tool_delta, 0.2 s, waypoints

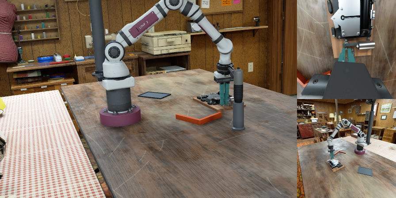R 299 418 1497, -1 99 16, 99 -2 17, 6. Camera 450, -2 25 97, 100 7 0

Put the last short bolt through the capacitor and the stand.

R500500500
